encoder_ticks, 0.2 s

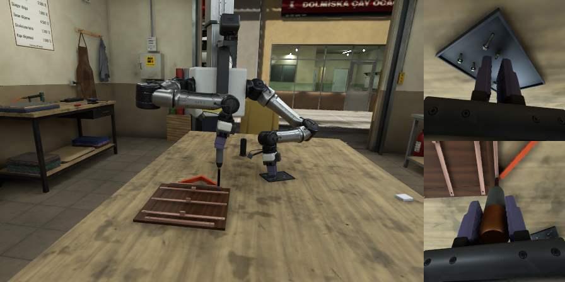R joints 88 30 -93 108 88 -98 4, 468 -120 968, -6 -20 -98, -96 27 0, 30. L joints 42 43 -74 122 41 -98 120, 384 189 786, 14 16 -98, -73 68 0, 12. Torso joints 318. Base. Camera 1402 -413 1235, -93 26 -25, 26 96 2
3046,2393,984,3278,3044,934,2090,30,2527,2538,1205,3440,2516,929,3410,12,318,0,0,2048

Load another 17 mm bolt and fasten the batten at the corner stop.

3042,2396,983,3280,3039,939,2096,0,2524,2538,1203,3437,2512,932,3409,12,318,0,0,2048
